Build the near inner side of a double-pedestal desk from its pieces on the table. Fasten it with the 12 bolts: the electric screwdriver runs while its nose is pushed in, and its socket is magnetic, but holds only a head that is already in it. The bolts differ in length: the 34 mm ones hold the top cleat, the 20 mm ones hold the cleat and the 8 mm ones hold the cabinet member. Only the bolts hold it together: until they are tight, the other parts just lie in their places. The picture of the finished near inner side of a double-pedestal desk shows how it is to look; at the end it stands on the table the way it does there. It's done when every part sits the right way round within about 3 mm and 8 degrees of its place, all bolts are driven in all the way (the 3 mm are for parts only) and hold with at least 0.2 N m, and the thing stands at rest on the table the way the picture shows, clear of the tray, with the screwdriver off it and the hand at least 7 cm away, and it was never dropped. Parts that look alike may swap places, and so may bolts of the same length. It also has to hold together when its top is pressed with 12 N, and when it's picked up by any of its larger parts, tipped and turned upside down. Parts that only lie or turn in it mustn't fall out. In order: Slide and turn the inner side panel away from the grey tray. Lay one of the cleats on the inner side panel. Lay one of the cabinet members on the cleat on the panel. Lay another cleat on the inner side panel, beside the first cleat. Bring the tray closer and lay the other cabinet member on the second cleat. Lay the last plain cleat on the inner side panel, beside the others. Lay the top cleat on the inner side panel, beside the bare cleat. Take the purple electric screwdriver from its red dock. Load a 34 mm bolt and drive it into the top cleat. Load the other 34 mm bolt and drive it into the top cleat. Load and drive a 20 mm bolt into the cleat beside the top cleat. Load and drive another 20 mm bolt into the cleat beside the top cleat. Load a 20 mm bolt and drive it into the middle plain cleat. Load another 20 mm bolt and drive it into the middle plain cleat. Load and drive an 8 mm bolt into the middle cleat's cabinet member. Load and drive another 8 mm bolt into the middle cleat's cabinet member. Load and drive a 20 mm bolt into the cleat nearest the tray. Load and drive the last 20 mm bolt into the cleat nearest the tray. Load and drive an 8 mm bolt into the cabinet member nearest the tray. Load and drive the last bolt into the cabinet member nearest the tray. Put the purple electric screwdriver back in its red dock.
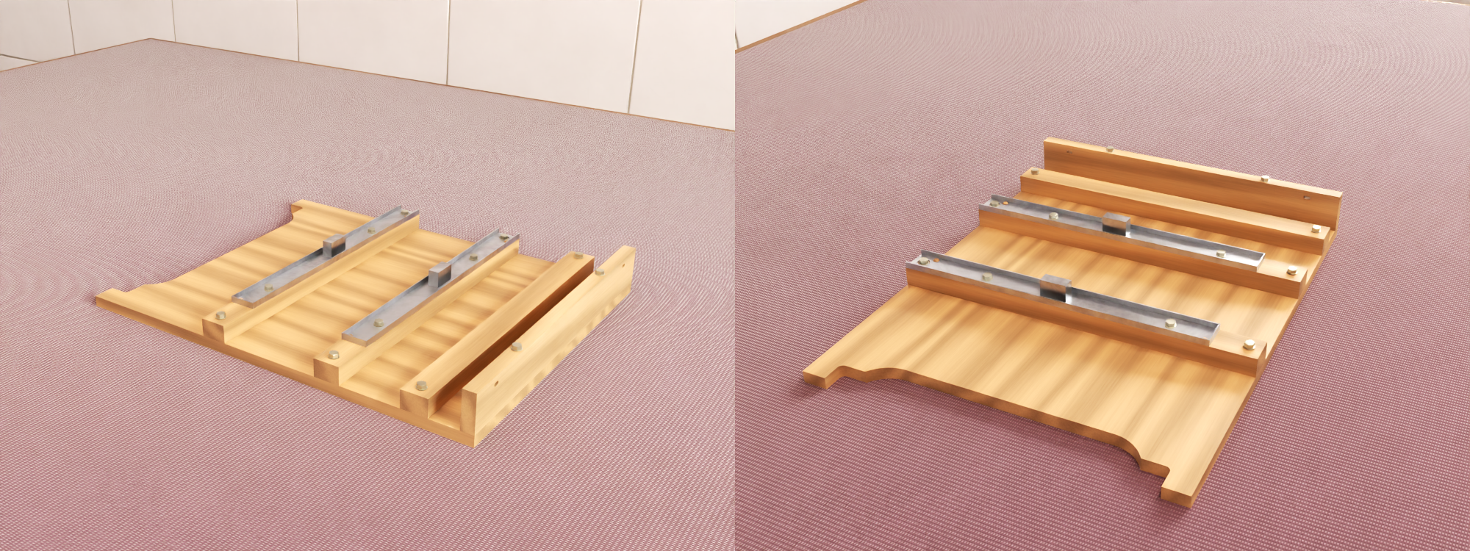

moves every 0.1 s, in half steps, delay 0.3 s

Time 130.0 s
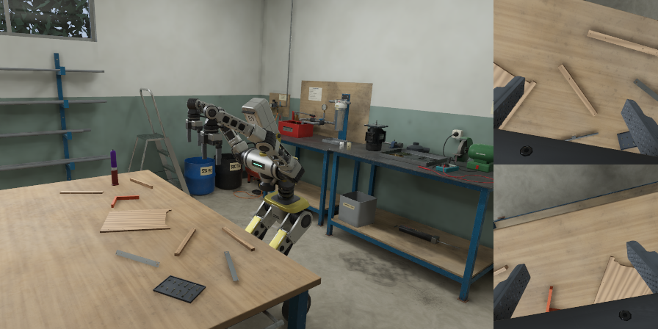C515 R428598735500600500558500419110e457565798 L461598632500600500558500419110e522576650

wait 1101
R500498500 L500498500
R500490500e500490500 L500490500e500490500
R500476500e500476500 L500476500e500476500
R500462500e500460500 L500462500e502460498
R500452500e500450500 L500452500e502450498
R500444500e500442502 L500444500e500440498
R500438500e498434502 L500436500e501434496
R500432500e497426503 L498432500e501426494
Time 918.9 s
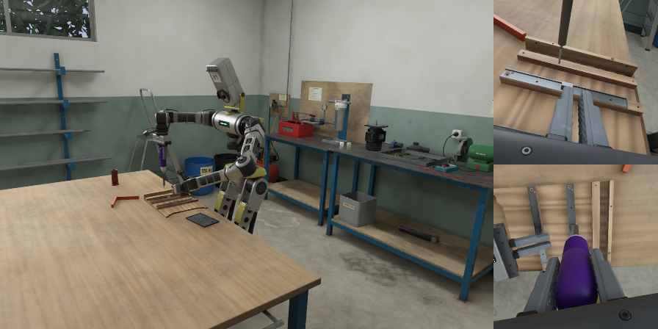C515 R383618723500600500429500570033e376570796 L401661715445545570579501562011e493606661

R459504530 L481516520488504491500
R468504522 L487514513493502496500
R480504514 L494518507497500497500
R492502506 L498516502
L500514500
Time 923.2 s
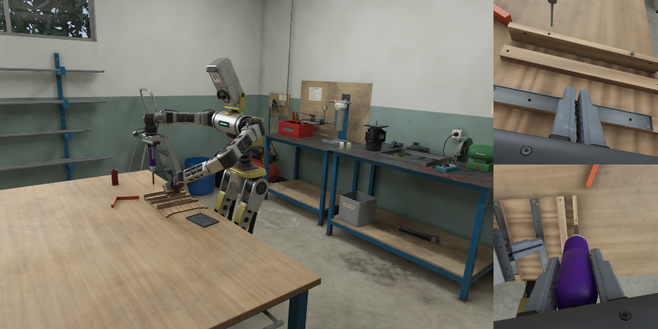C515 R368620734500600500429500570033e374571806 L392669723454562564581500558004e478602665

R498508498
R498506498
hold
R500502500
R500502500
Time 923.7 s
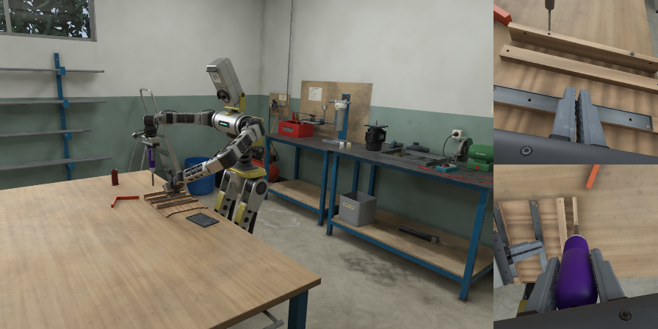C515 R368623733500600500429500570033e374573805 L392669723454562564581500558004e478602665

R502504500
R502504500
R500504500
R500506500
R500510500
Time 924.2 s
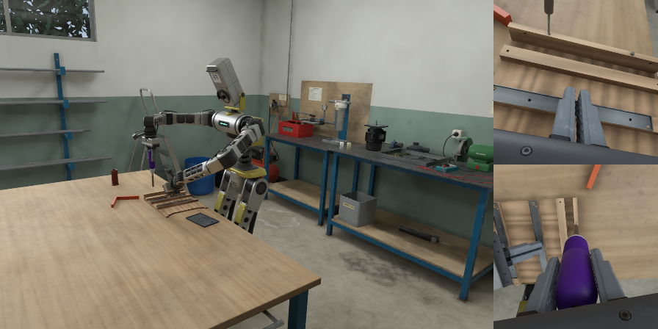C515 R368624733500600500429500570033e374573805 L392669723454562564581500558004e478602665

R500498500
hold
hold
hold
hold
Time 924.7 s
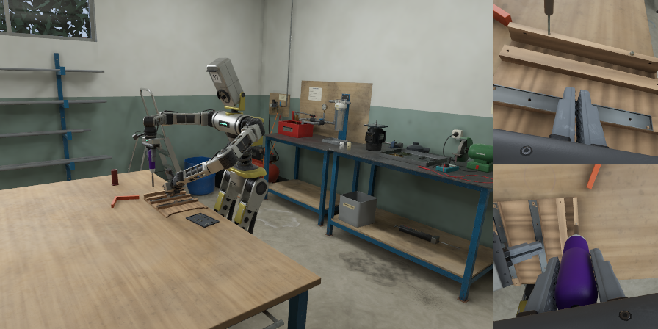C515 R368624733500600500429500570033e374573805 L392669723454562564581500558004e478602665

hold
hold
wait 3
R500504500
R500508500
R500510500
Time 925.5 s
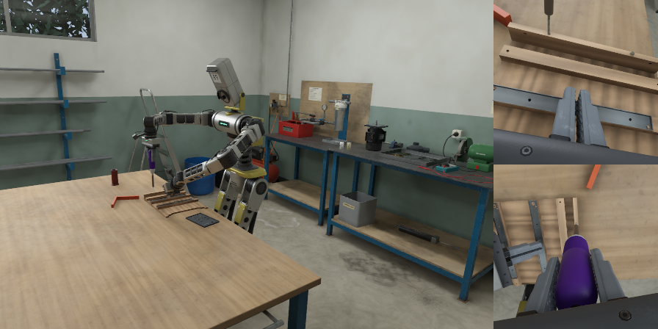C515 R368624733500600500429500570033e374573805 L392669723454562564581500558004e478602665

R500510500
R500512500
R500508500
R500504500
R500506500
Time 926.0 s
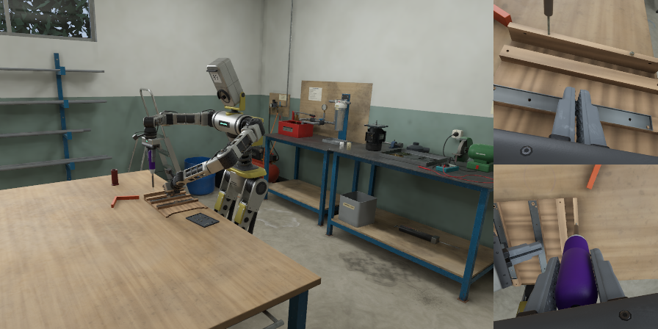C515 R368626733500600500429500570033e374574805 L392669723454562564581500558004e478602665

R500510500
R500510500
hold
R500500500
hold
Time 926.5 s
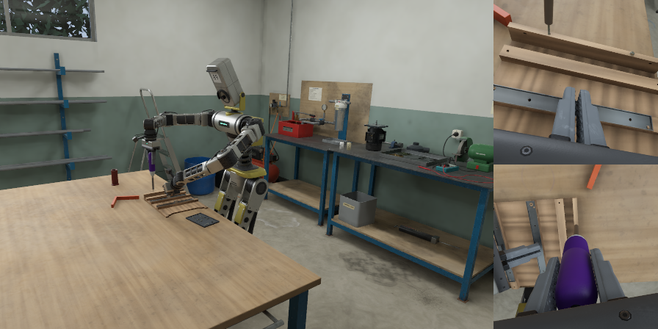C515 R368629733500600500429500570033e374575805 L392669723454562564581500558004e478602665

hold
Re500512500
hold
hold
hold
R500502500
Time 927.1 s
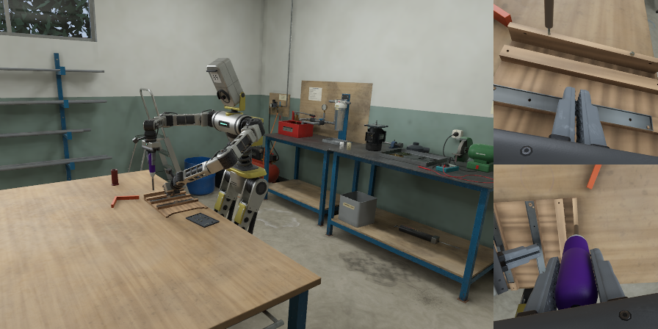C515 R368629733500600500429500570033e374577805 L392669723454562564581500558004e478602665

R500508500
R500512500
R500510500
R500510500
R500514500
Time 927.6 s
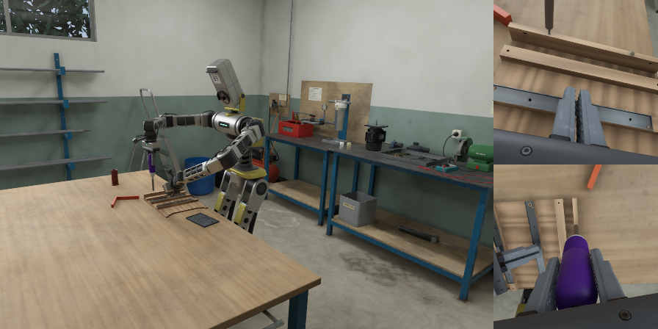C515 R368630733500600500429500570033e374578805 L392669723454562564581500558004e478602665

R500514500
R500512500
R500512500
R500514500
hold
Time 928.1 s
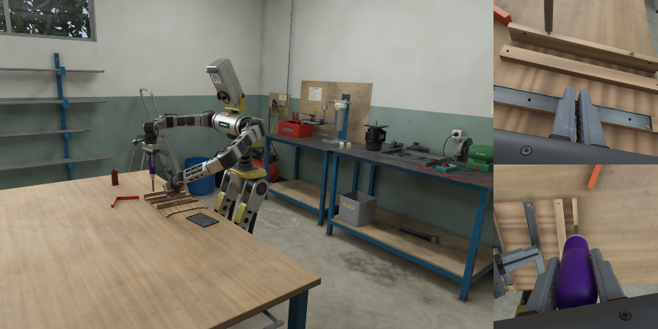C515 R368632733500600500429500570033e375578805 L392669723454562564581500558004e478602665

R500514500
R500516500
hold
R500516500
hold
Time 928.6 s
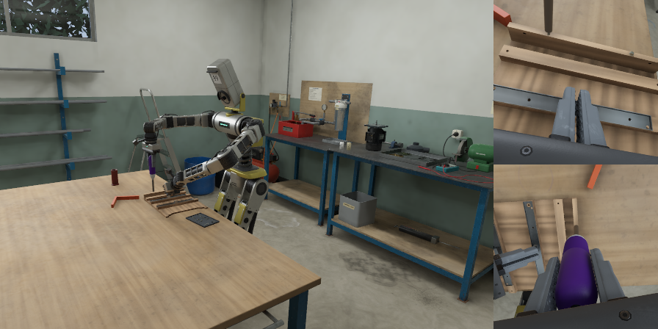C515 R368632733500600500429500570033e375579805 L392669723454562564581500558004e478602665

R500518500
hold
hold
hold
hold
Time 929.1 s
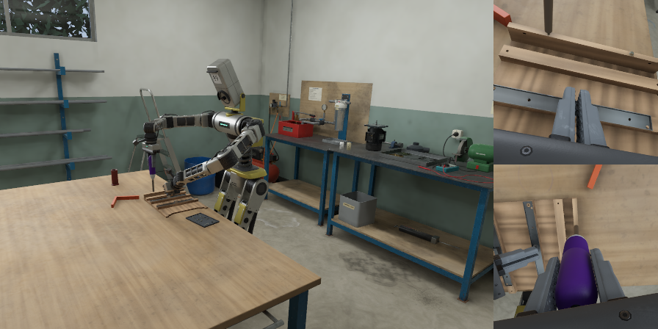C515 R368632733500600501429500570033e375579805 L392669723454562564581500558004e478602665

hold
hold
R500518500
hold
R500516500
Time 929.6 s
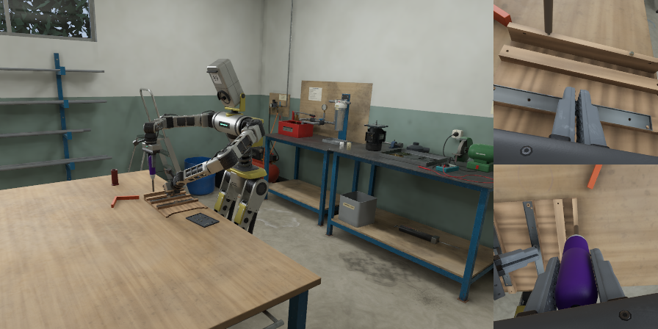C515 R368632733500600501429499570033e375579805 L392669723454562564581500558004e478602665

hold
hold
R500516500
hold
R500516500
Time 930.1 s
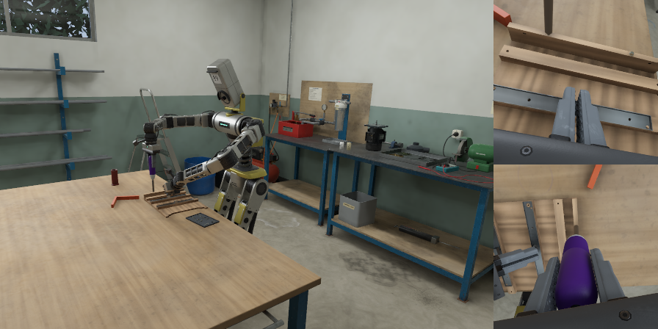C515 R368633733500600501429499570033e375579805 L392669723454562564581500558004e478602665

hold
R500516500
hold
hold
R500516500
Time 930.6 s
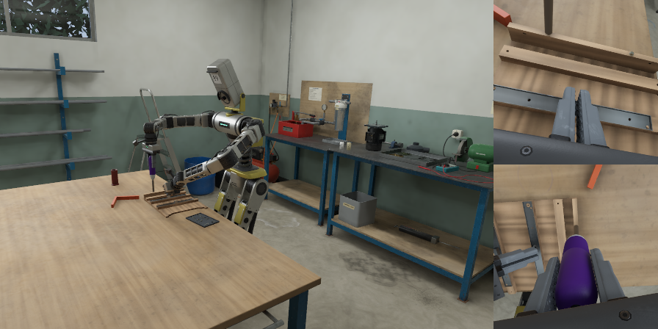C515 R368633733500600501429499570033e375579805 L392669723454562564581500558004e478602665

hold
hold
hold
hold
hold
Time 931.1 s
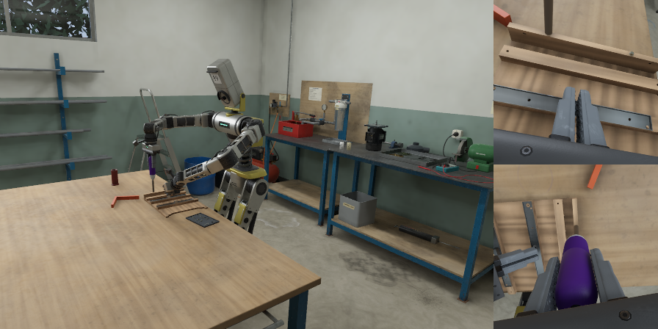C515 R368633733500600501429499570033e375579805 L392669723454562564581500558004e478602665

hold
R500516500
hold
hold
hold
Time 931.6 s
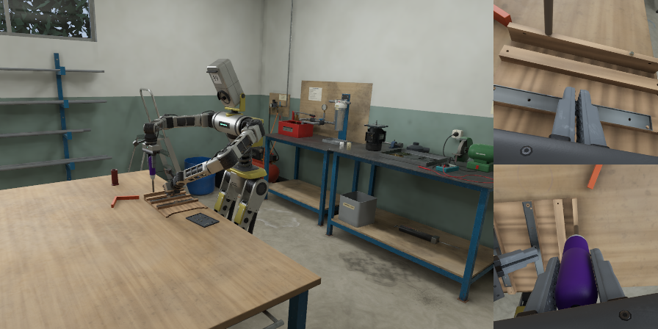C515 R368633733500600501429499570033e375579805 L392669723454562564581500558004e478602665

hold
hold
R500516500
hold
hold
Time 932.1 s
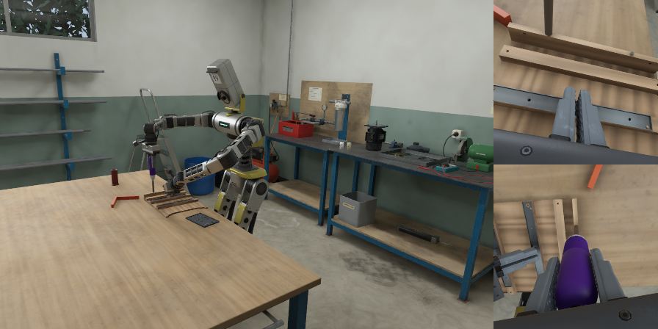C515 R368633733500600501429499570033e375579805 L392669723454562564581500558004e478602665

R498516500
hold
hold
R500516500
hold
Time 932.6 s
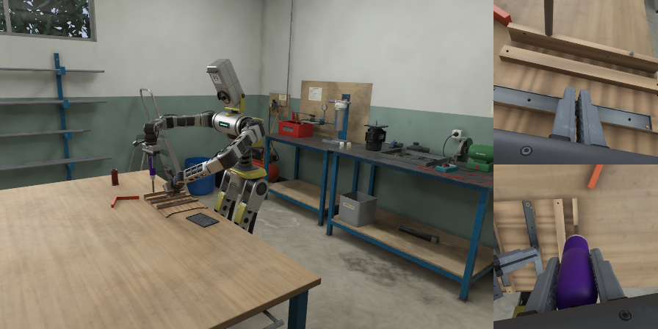C515 R368633733500600501428500570033e375579805 L392669723454562564581500558004e478602665

Re506550501
hold
hold
hold
hold
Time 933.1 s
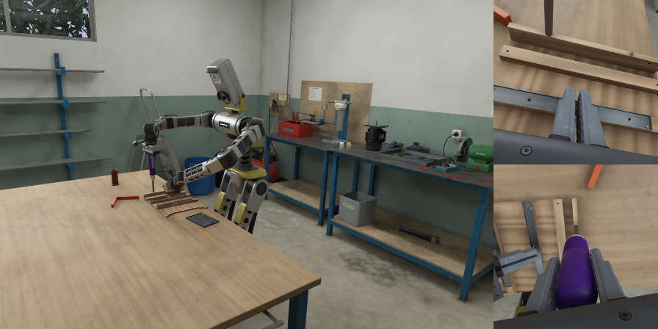C515 R368633733500600501429499570033e375585804 L392669723454562564581500558004e478602665

hold
hold
hold
hold
hold
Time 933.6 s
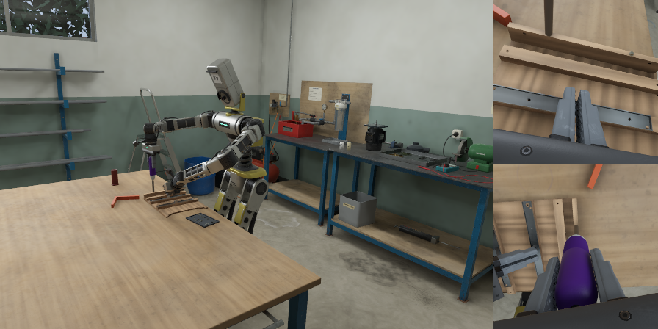C515 R368633733500600501429500570033e375585804 L392669723454562564581500558004e478602665

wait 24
L498502500
L498504498
R500514500 L498508498
R500510502
R500504502 L498504500
R500498500
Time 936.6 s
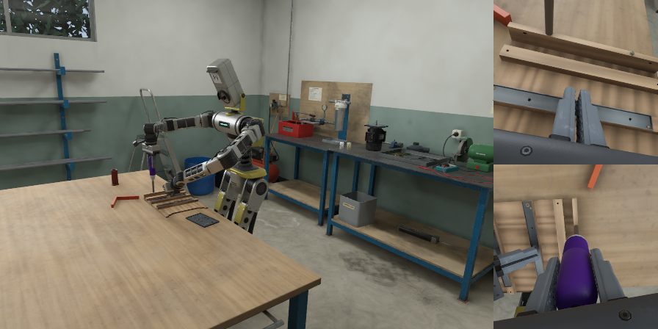C515 R368633733500600501429500570033e375585805 L392669723454562564581500558004e478603665

R498496500
R498492500
R498488500
R500480498
R500468498 L502504498
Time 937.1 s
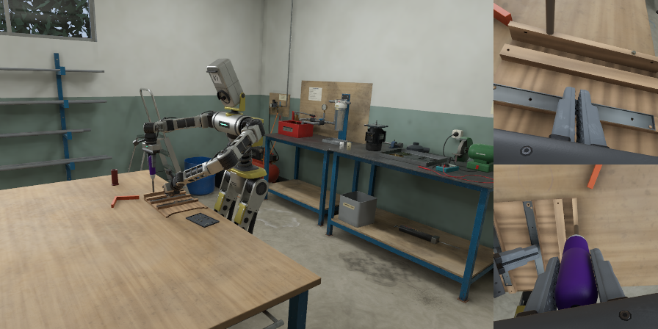C515 R368632733500600500429500570033e375584805 L392669723454561564581500558004e478603665

R502462498
R500452498 L500500500
R500444498 L502492498498498498500
R500442500 L510478494499496494500
R500442502 L520468482499490485500
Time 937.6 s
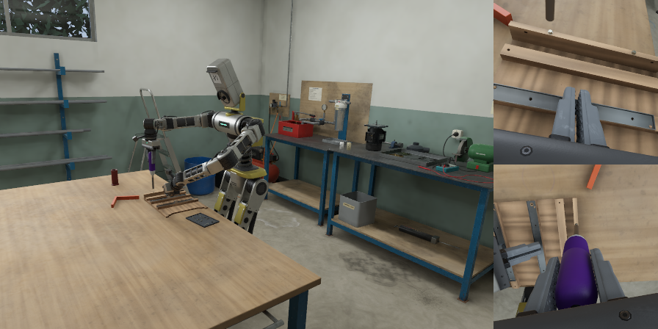C515 R368624733500600500429500570033e375580804 L392669723454561564581500558004e478603665

R502442500e500458498 L538464466500478471500
R502450500e500452498 L555468447499468459504
R500464500 L568478433499460451500e514394472
R500482502e502480500 L575492429497454448505
L578502427495450448500e522420484
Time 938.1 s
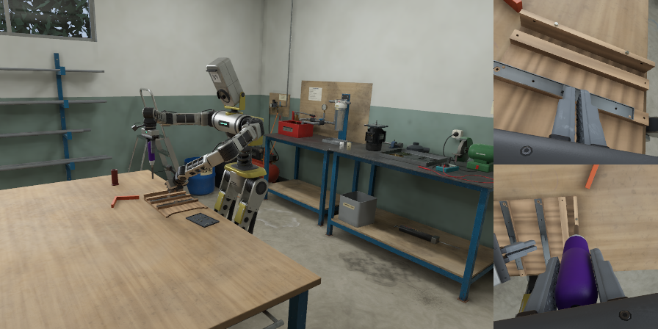C515 R368610733500600500429500570033e375574803 L398662717457569559573488568004e479592661

L576498427493448451500e529438488
Re502504498 L584508429490446453500e537458490
L580506426489444459503e541464491
Re500506498 L582510426486444460500e547480492
R500498500 L582512426484442462500e553496491
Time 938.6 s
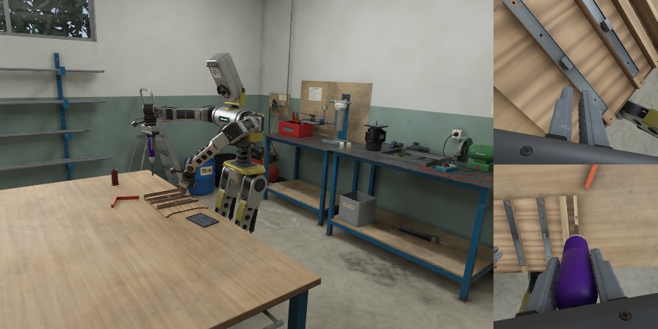C515 R368607733500600500429500570033e375567804 L418661698471588539526468591009e484568656

L581516424483440465500e558510490
L576520425480440471500e555520492
L573530432479442475500e551536493
L560534444482450480500e538542494
Re498500498 L542538460487466485500e524542495
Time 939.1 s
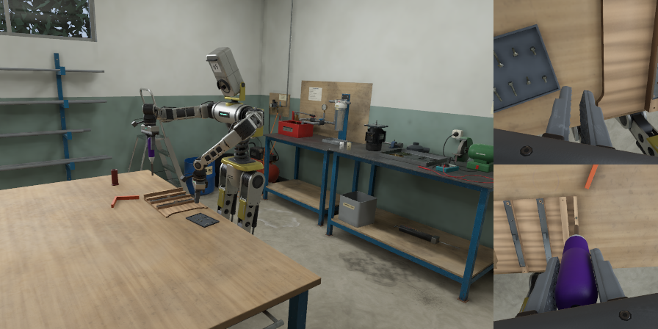C515 R368607733500600500429500570033e375567804 L442665676491599512461485591012e501565651

L522532476492480492500
L510526492e502526498
Re502496500 L502518498498498500500
Le500512498
Re502492500 L498500500500500500500
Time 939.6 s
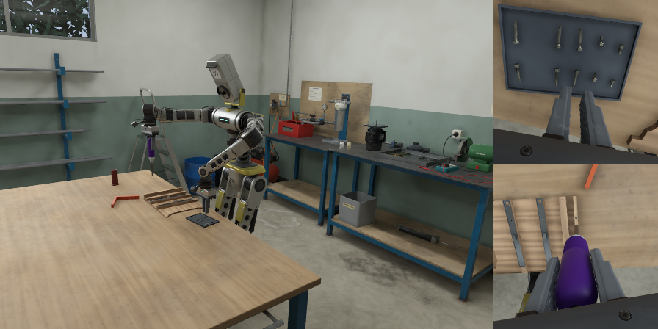C515 R368607733500600500429500570033e375569803 L452674666500600500436500577012e506574651

Le505508497
Re502492500
Le503508497
Re502492500
Le505508497
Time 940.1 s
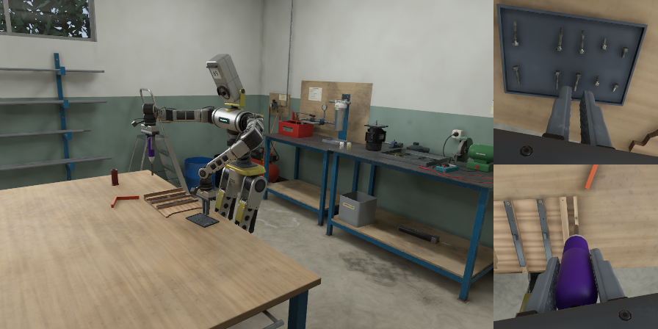C515 R368607733500600500429500570033e375569803 L452675667501600500436500577012e506575651

Re502492500
Le503506497
Re502492500
Le505508497
Re502490500
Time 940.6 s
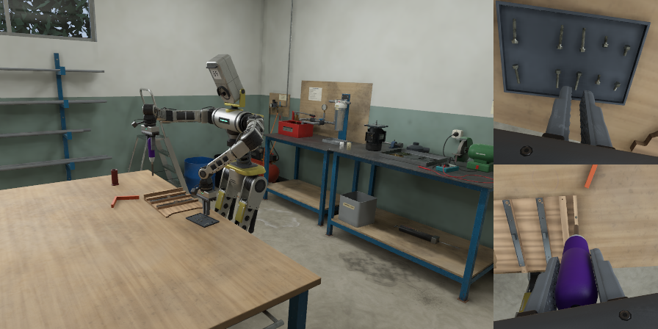C515 R368607733500600500429500570033e375569803 L452674666500600500436500577012e506575651

Le503506497
Re502492500
Le505508497
Re502492500
Le505508497
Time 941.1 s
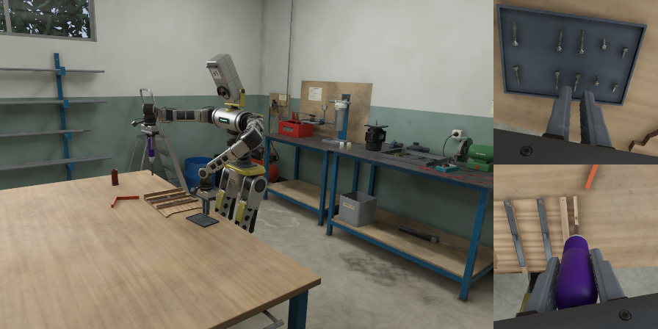C515 R368607733500600500429500570033e375569803 L452675667501600500436500577012e506575651

Re502490500
Le503506497
Re502492500
Le505508497
Re502492500
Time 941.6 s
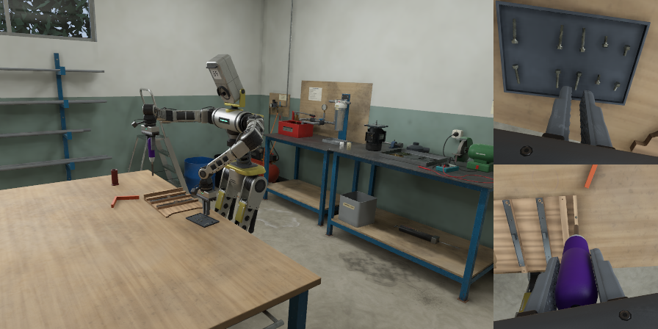C515 R368607733500600500429500570033e375569803 L452674666500600500436500577012e506575651

Le503506497
Re502490500
Le505508497
Re502492500
Le505508497
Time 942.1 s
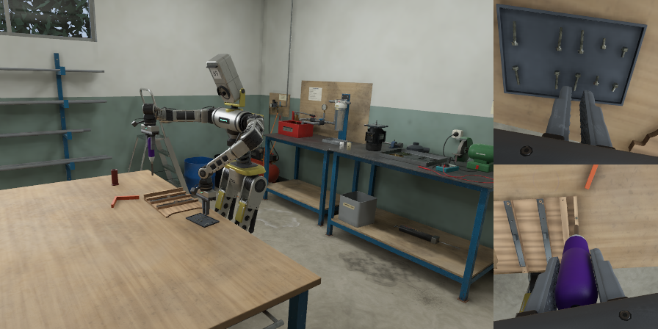C515 R368607733500600500429500570033e375569803 L452675667501600500436500577012e506575651

hold
hold
hold
hold
hold
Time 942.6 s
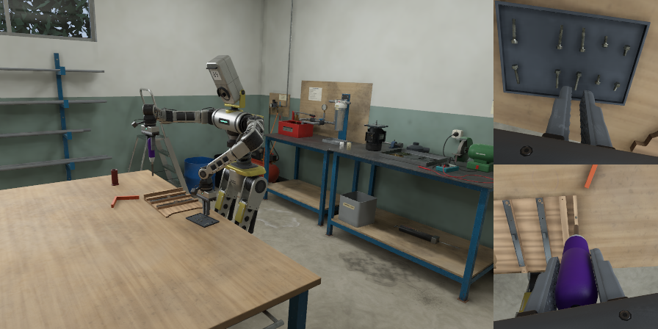C515 R368607733500600500429500570033e375570803 L452675667500600500436500577012e507576651

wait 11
L500502500
L498504498
L497508497500498500500
L495512495
L495514495500498500500
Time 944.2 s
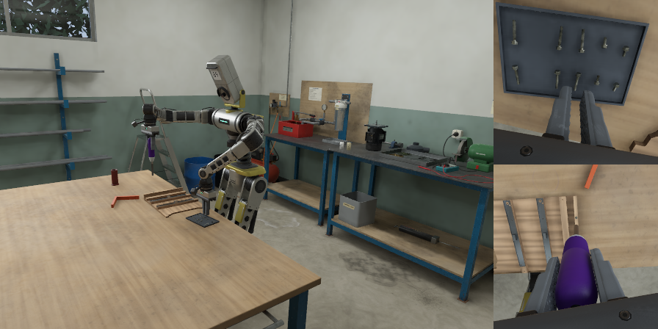C515 R368607733500600500429500570033e375570803 L452675666500600500436500577012e506576651

L497512495
L498510498
L500508500
L500506500
L502504500
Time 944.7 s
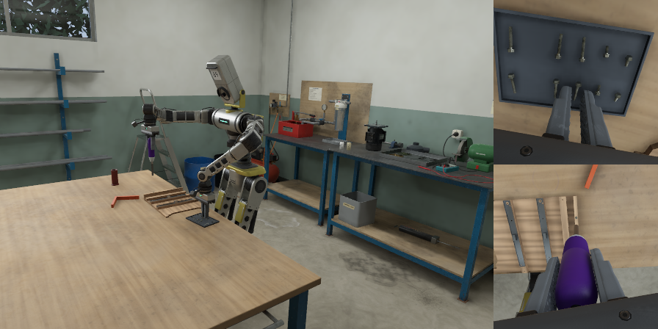C515 R368607733500600500429500570033e375570803 L451678665501600500435500576012e505578651

hold
L502502500
L500502500500500500488
hold
hold
hold
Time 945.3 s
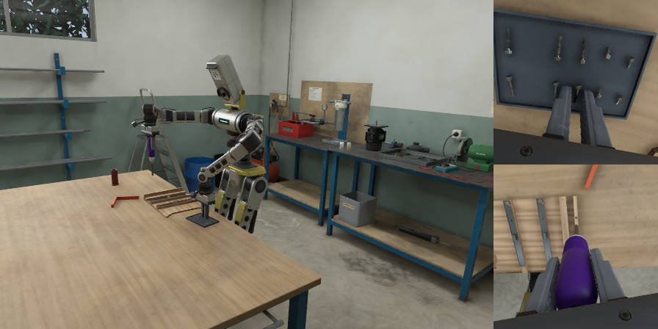C515 R368607733500600500429500570033e375570803 L451679665500600500435500576012e504578651

hold
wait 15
R505498497 L502494498
R512498492e501490496 L500486498
R522500486e502482492 L498476502502502502500
R529502480 L492468506505508507500e521486497
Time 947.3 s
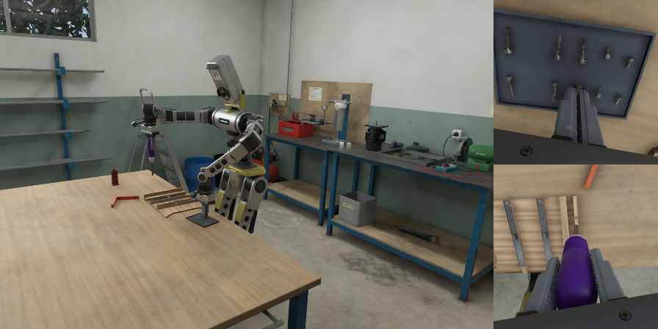C515 R368607733500600500429500570033e375570803 L451679665500600500435500576001e505578651

R541504472e506496475 L487460511511516515500
R551502466 L483452519516526520500e546490496
R556496461e510490463 L472450526520536531500
R557502464 L467464536524544538500e549508501
R556498459e513492460 L459464538524548546500
